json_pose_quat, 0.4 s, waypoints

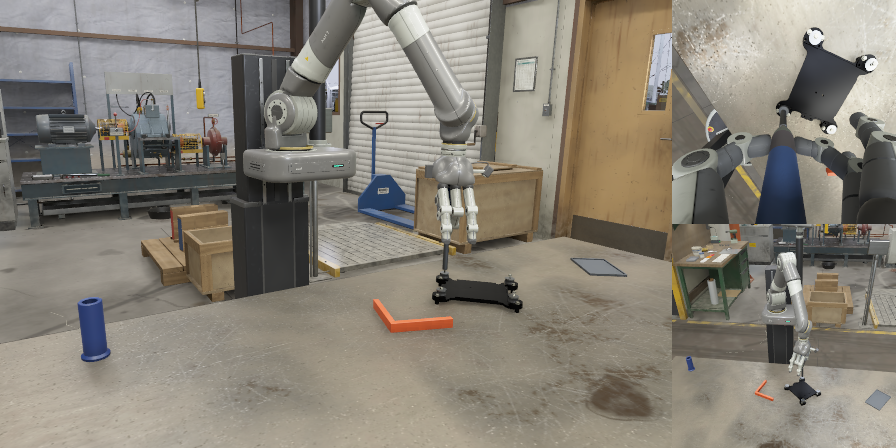R 480 217 153, -2 -1 -100, 88 -48 -1, 23, tips 0 -26 157, 30 94 176, 0 20 160, -30 94 176. Base. Camera 1335 -644 426, -83 52 -22, 53 85 0
{"arm": {"position": [0.480, 0.217, 0.153], "rotation": [0.001, -0.859, -0.512, 0.010], "gripper": 0.023, "thumb": [0.000, -0.026, 0.157], "index": [0.030, 0.094, 0.176], "middle": [0.000, 0.020, 0.160], "ring": [-0.030, 0.094, 0.176]}, "base": [0.000, 0.000, 0.000]}

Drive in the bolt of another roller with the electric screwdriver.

{"arm": {"position": [0.480, 0.217, 0.154], "rotation": [0.001, -0.859, -0.513, 0.008], "gripper": 0.008, "thumb": [0.000, -0.011, 0.150], "middle": [0.000, -0.004, 0.147]}}
